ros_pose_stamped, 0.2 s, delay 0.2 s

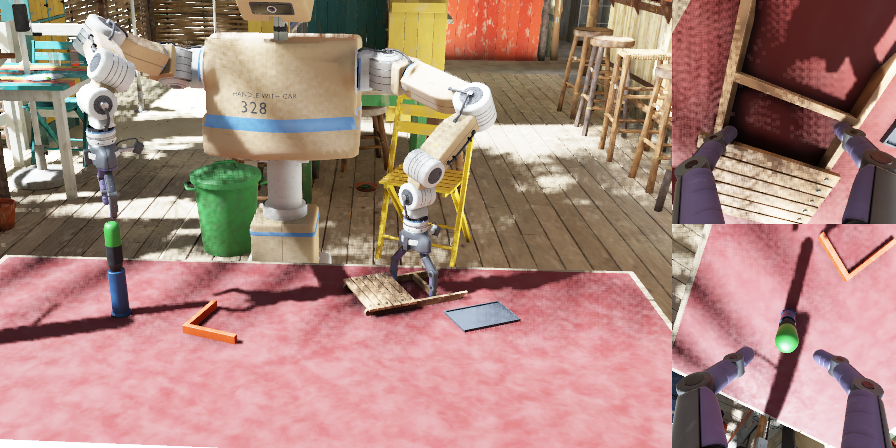R 467 -333 270, -5 -2 -100, 87 49 -5, 64, tips 0 -41 146, 0 40 147. L 322 353 24, 0 0 -100, 69 73 0, 106, tips 0 63 146, 0 -60 147. Base. Camera 1935 236 828, -93 -4 -37, -5 100 0
right_pose: {position: {x: 0.4670, y: -0.3330, z: 0.2695}, orientation: {x: -0.504, y: -0.863, z: 0.019, w: 0.017}}
right_gripper: {position: 0.0641}
right_thumb: {thumb_x: 0.0000, thumb_y: -0.0407, thumb_z: 0.1459}
right_index: {index_x: 0.0000, index_y: 0.0400, index_z: 0.1467}
left_pose: {position: {x: 0.3218, y: 0.3535, z: 0.0238}, orientation: {x: 0.370, y: 0.929, z: -0.001, w: 0.001}}
left_gripper: {position: 0.1064}
left_thumb: {thumb_x: 0.0000, thumb_y: 0.0628, thumb_z: 0.1464}
left_index: {index_x: 0.0000, index_y: -0.0602, index_z: 0.1471}
base: {forward: 0.0000, left: 0.0000, turn_left: 0.000}

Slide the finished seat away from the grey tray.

right_pose: {position: {x: 0.4668, y: -0.3331, z: 0.2696}, orientation: {x: -0.504, y: -0.863, z: 0.019, w: 0.017}}
right_gripper: {position: 0.0642}
right_thumb: {thumb_x: 0.0000, thumb_y: -0.0414, thumb_z: 0.1461}
right_index: {index_x: 0.0000, index_y: 0.0411, index_z: 0.1462}
left_pose: {position: {x: 0.3215, y: 0.3531, z: 0.0228}, orientation: {x: 0.371, y: 0.928, z: -0.003, w: 0.000}}
left_gripper: {position: 0.0935}
left_thumb: {thumb_x: 0.0000, thumb_y: 0.0556, thumb_z: 0.1460}
left_index: {index_x: 0.0000, index_y: -0.0540, index_z: 0.1467}
